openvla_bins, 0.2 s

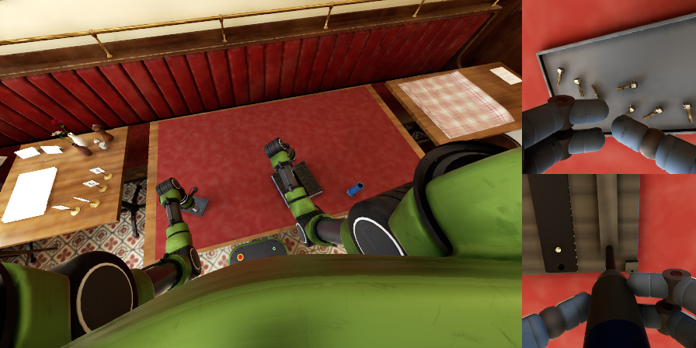R 121 -35 950, -1 45 89, -88 42 -22, 18, tips 0 -17 127, 12 20 130, -12 16 129. L -392 170 963, -22 29 93, 80 60 0, 3, tips 0 10 130, 12 -9 131, -12 -10 131. Base. Camera 1738, 0 -45 -89

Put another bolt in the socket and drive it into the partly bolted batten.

128 128 128 128 128 128 7 128 128 128 128 128 128 128 128 128 128 128 128 127 129 129 5 128 128 128 128 128 128 128 128 128 128 128 128
